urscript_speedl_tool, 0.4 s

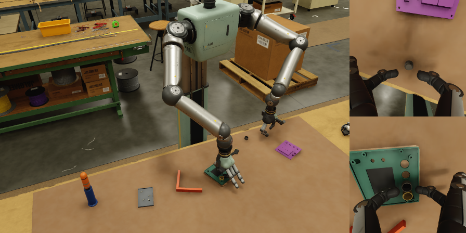R 206 1163 1048, 5 100 -5, 65 -7 -76, 30, tips 0 -25 129, 23 98 133, 0 23 131, -23 99 132. L 514 1153 1385, 5 100 4, -77 6 -64, 36, tips 0 28 129, 23 -103 129, 0 -26 130, -23 -103 129. Base. Camera 1190, -3 59 81, 100 5 0

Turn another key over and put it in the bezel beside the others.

speedl(in_tool([0.000, 0.003, -0.028, 0.00, 0.00, 0.00]), a=5) # right
rq_move(195) # right
set_thumb([0.000, 0.000, 0.000]) # right
set_index([0.000, 0.001, -0.002]) # right
set_middle([0.000, 0.000, 0.000]) # right
set_ring([0.000, 0.000, 0.000]) # right
speedl(in_tool([0.000, 0.000, 0.000, 0.00, 0.00, 0.00]), a=5) # left
rq_move(182) # left
set_thumb([0.000, 0.000, 0.000]) # left
set_index([0.000, 0.000, 0.000]) # left
set_middle([0.000, 0.000, 0.000]) # left
set_ring([0.000, 0.000, 0.000]) # left
set_base([0.000, 0.000, 0.000])
